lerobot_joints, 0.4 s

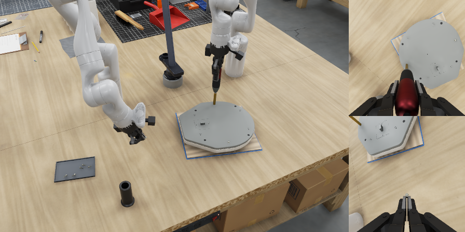R joints -32 32 -21 116 -13 48 84, 379 -316 867, -16 40 -91, 86 -40 -32, 2. L joints 44 12 -7 112 3 56 -98, 282 69 975, 1 1 -100, 71 -70 0, 34. Camera 1199 -571 1741, -67 32 -67, 44 90 0
{"right_j1.pos": -32.2, "right_j2.pos": 32.3, "right_j3.pos": -21.5, "right_j4.pos": 116.4, "right_j5.pos": -12.6, "right_j6.pos": 48.1, "right_j7.pos": 84.3, "right_grip.pos": 2, "left_j1.pos": 43.9, "left_j2.pos": 11.6, "left_j3.pos": -7.3, "left_j4.pos": 112.3, "left_j5.pos": 2.6, "left_j6.pos": 56.4, "left_j7.pos": -98.1, "left_grip.pos": 39}

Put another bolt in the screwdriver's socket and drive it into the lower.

{"right_j1.pos": -34.8, "right_j2.pos": 33.6, "right_j3.pos": -31.5, "right_j4.pos": 118.9, "right_j5.pos": -16.7, "right_j6.pos": 41.2, "right_j7.pos": 96.8, "right_grip.pos": 0, "left_j1.pos": 44.0, "left_j2.pos": 11.8, "left_j3.pos": -7.3, "left_j4.pos": 112.9, "left_j5.pos": 2.6, "left_j6.pos": 55.3, "left_j7.pos": -98.2, "left_grip.pos": 23}
